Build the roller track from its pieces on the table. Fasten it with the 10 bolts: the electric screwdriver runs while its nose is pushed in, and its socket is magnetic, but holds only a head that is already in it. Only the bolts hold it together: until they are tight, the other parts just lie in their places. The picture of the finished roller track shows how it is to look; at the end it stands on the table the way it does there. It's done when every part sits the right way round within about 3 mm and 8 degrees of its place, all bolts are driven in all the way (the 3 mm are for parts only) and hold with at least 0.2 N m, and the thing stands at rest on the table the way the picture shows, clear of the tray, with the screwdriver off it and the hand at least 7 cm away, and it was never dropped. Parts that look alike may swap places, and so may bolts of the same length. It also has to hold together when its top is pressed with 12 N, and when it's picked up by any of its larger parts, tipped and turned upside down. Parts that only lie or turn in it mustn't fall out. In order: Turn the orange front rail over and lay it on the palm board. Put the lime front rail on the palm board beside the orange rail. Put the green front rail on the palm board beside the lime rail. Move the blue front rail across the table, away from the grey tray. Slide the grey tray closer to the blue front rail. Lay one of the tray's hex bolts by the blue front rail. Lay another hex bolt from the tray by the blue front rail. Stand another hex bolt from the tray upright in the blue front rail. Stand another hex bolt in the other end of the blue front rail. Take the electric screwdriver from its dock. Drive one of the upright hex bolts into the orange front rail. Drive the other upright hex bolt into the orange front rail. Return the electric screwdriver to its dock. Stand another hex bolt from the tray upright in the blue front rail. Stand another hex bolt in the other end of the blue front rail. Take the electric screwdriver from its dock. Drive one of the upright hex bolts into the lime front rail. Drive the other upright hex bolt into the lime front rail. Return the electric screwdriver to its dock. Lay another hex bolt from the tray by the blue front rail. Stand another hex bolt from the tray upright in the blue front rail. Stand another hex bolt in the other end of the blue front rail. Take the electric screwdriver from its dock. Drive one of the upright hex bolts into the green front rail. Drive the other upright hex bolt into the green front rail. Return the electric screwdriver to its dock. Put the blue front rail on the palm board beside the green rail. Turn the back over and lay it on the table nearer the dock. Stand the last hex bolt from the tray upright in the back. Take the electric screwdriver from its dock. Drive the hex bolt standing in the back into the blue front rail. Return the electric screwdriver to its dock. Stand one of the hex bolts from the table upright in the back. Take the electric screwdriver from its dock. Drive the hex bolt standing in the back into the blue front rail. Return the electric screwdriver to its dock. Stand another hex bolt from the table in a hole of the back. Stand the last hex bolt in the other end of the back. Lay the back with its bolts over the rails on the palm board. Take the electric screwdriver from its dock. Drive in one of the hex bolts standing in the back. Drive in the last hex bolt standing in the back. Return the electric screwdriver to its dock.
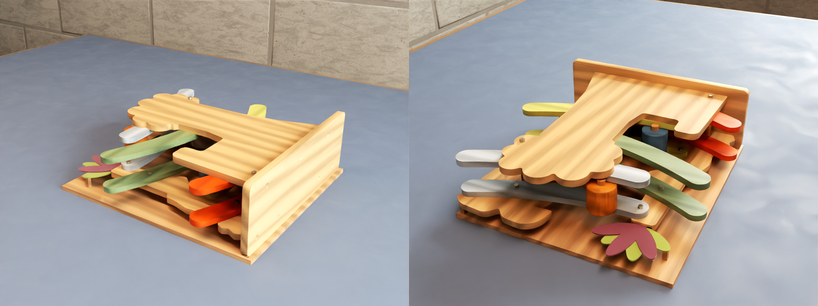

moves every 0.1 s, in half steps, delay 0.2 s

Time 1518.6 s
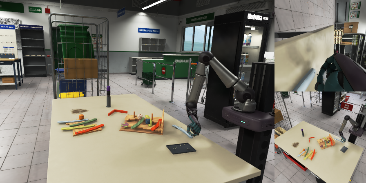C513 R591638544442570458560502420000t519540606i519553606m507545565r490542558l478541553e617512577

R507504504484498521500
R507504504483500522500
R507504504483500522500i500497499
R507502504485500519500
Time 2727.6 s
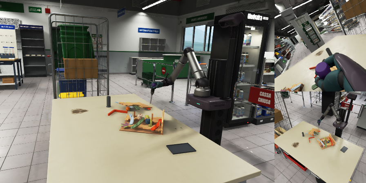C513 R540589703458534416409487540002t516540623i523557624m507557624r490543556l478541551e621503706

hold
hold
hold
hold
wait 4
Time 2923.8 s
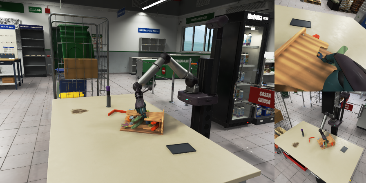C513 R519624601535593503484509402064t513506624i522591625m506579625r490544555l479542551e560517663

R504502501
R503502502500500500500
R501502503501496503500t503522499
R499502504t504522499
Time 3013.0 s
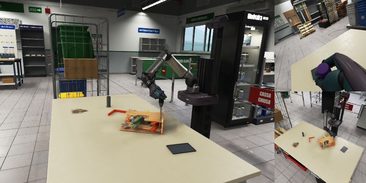C513 R549578566578554468462501408000t516541622i523556625m506555624r490544556l478541551e562511673

hold
Rt500507498
R501496503
R496492507499502502500
R488486514501506503500
R475480531501514506500
R460474550502520508500
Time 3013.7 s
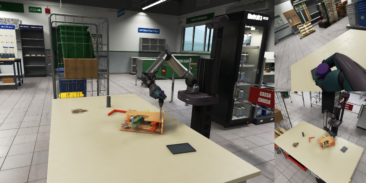C513 R548577566577554467460501408000t516541623i523556625m506555624r490544556l478541551e562511674

R441470571502526511500
R427470586502532511500
R421476591502534511500
R421484594501534510500
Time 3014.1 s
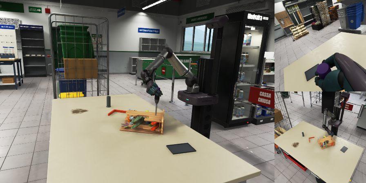C513 R539573576569559457448500415000t516541623i523556625m506555624r490544556l478541551e568504682

R421490594501532510500
R417494596499530509500
R416496598500530507500m500498499
R415498600498530506500
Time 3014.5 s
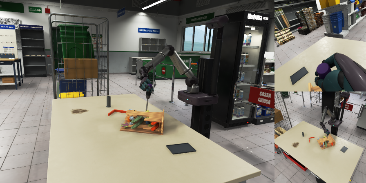C513 R524572591556562445432497427000t516541623i523556625m506555624r490544556l478541551e573500691

R414496599498530506500
R411496599498528506500
R410494601498528506500
R410492604497528505500
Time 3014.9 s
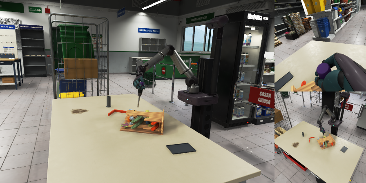C513 R509571608543563436420493440000t516541623i523556625m507555624r490544556l478541551e574500698

R416492603497530505500
R418494599497530505500
R422496597496530502500
R420494596496528502500
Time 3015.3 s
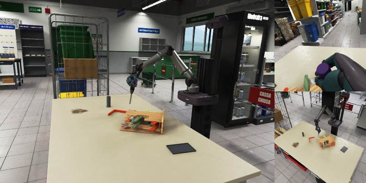C513 R493571625529563428411490455000t516541623i523556625m507555624r490544556l478541551e574502704

R421492599496530502500e491514521
R421490599496530502500
R420488600494530501500
R420488603494530501500
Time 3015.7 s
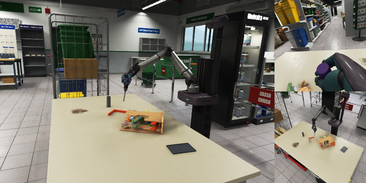C513 R478570642516561423405488471000t516541623i523556625m507555624r490544556l478541551e573505709

R422488607496532499500
R428488606496532499500
R430486603494532498500
R427488600495534497500
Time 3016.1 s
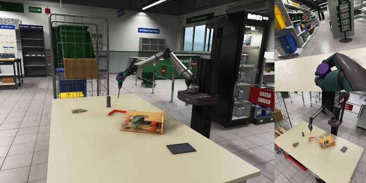C513 R466568658503559419402488487000t516541623i523556625m507555624r490544556l478541551e571507712

R422490600495534497500
R422494600496536495500
R424498601494538494500
R426500598494540494500
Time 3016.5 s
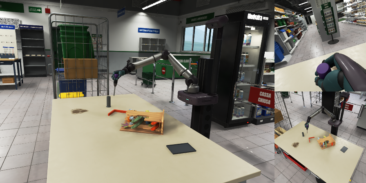C513 R450567677487556418401491510000t516541623i523555625m507555624r490544556l478541551e567513715

R431506591494540491500
R436510580494538491500
R448514564496534492500
R461514549497528493500
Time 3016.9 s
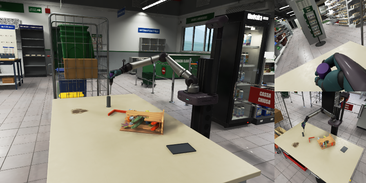C513 R437568694471554421405497532000t516540623i523555625m507555624r490544556l478541551e562518714

R476512530499520494500
R487510516499514497500
R494504506
hold
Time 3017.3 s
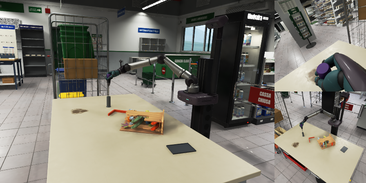C513 R431571701463554424411501545000t516540623i523555625m507555624r490544556l478541551e559522712

hold
R503496499501500498500
hold
hold
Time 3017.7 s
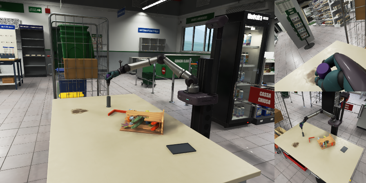C513 R430571701462554425411501546000t516540623i523555625m507555624r490544556l478541551e559522712

hold
hold
hold
hold
Rt499508497
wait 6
R504498501
R504502501503500499500
R503512499
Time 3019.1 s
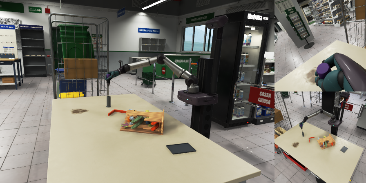C513 R430571701462554425411501546000t516541623i523555625m507555624r490544556l478541551e559522712

R504522498504500498500
R504532498504500498500
R503540499t500507497
R503548499
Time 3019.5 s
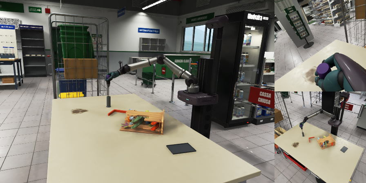C513 R430574701463556426411501546000t516541623i523555625m507555624r490544556l478541551e558522712

R502558501
R503562499t500507498
R502568501
R503562502
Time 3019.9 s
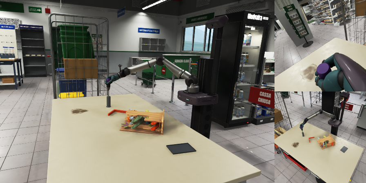C513 R430585701463556426411501546000t516541622i523555625m507555624r490544556l478541551e557527714

R505558503
R504546501
R504534501
R503524499
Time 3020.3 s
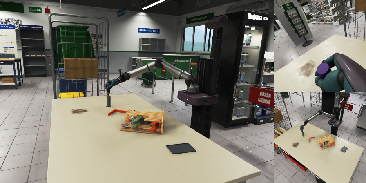C513 R430596702463556426411502546000t516541622i523555625m507555624r490544556l478541551e555533718

R504512501
R506506499
R504502501
Ri500496498
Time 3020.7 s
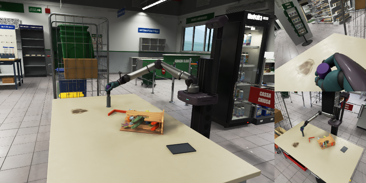C513 R430599702463556426411501546000t516541622i523555625m507555624r490544556l478541551e555535719

hold
hold
hold
Ri499498500
Rt500504499i500499500m500499500
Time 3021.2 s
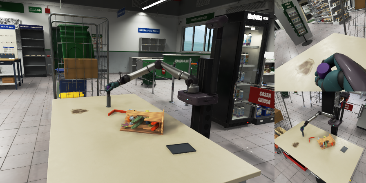C513 R430600702463556426411502546000t516541623i523555624m507555624r490544556l478541551e555535719

Rt500501500i500499500m500499500
Rt500498500i500501499m500502500
Rt500497500i500503500m500504500
Rt500492500i500509500m500510500r500499502l500499501
Rt499476501i500521502m500521500r500500503l501498503
R502498497t499466501i500528502m500525501r500499504l500498505
R502500497t499474501i500524501m500523501r500498507
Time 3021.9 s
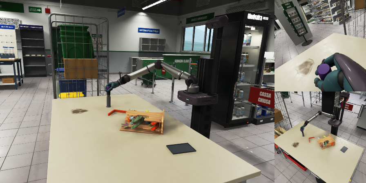C513 R430599702463556426411501546013t516534623i523561624m507563625r490543557l478541552e555535719

hold
Rt500497500r500499502l500500502
Rr500500502
Rr500499503l501500502
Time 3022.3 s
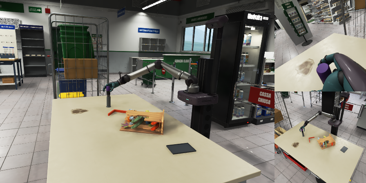C513 R430600702463556426411501546068t515505625i523587626m507588626r490541563l478539556e555535719

hold
Rr499499503l500500502
R504496501
R507492507l500500501
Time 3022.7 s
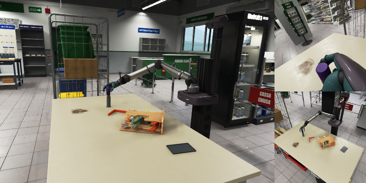C513 R430600702463557426411501546069t515505624i523589626m507589626r490540566l479539558e554535719

R514488519
R520482535r501500499e512484510
R527478546
R529476555
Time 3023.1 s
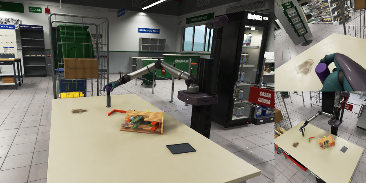C513 R431599704463557426411501546069t515505625i523589626m507589626r489540568l478539559e556534720

R528480552
R524484540
R517488525
R511492512
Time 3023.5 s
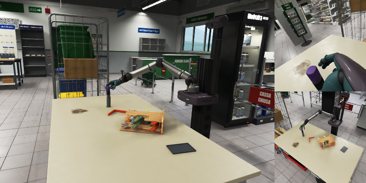C513 R436596712463556426411501546069t515505625i523589626m507589626r490540567l479539559e559531724

hold
hold
hold
hold
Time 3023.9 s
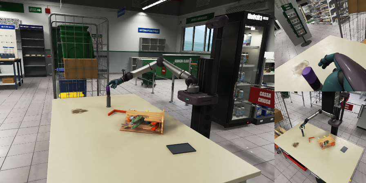C513 R437595715463556426411501546069t515505625i523589626m507589626r490540567l479539559e560530724

hold
hold
hold
hold
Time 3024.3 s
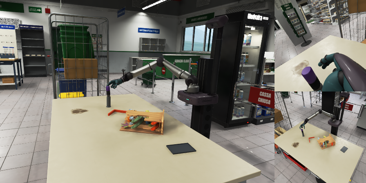C513 R437595715463556426411501546069t515505625i523589626m507589626r490540567l479539559e560530724

hold
hold
hold
hold
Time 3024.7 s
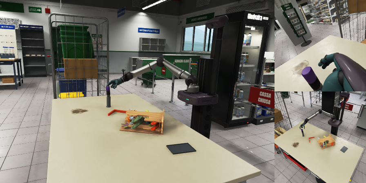C513 R437595715463556426411501546069t515505625i523589626m507589626r490540567l479539559e560530724

done
